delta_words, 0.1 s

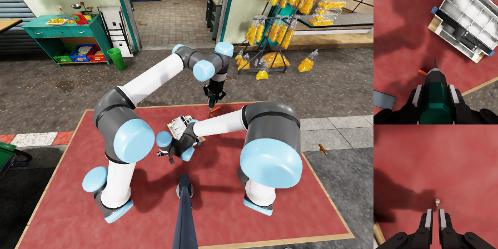R -133 812 315, -8 99 13, -89 -1 -46, 8. L 157 535 545, 0 100 -2, -90 1 44, 33. Camera 852, 0 83 56, 100 0 0

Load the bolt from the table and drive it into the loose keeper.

R left 3 down 10 away 1 tipaway 0 open 1 L up 1 close 33
